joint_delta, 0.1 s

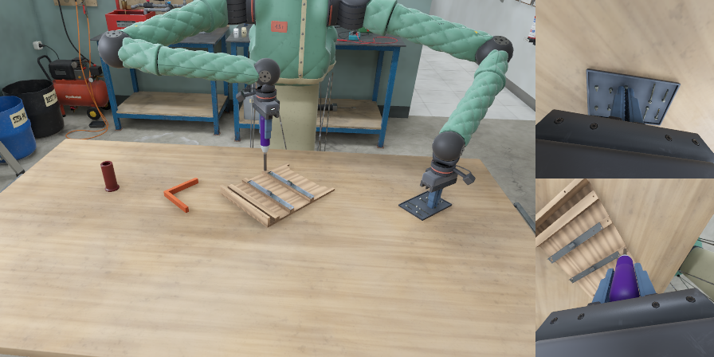R joints 81 38 -95 127 -103 87 -30, 559 -54 174, 0 -2 -100, -87 -50 1, 34. L joints 62 68 -85 100 75 -71 -111, 697 506 15, 0 0 -100, 58 -82 0, 4. Torso joints 716. Base. Camera 1798 81 760, -85 -9 -53, -10 99 0

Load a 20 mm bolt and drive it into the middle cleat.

R497501498499495497500466 L500501500501501500500496 B500500500
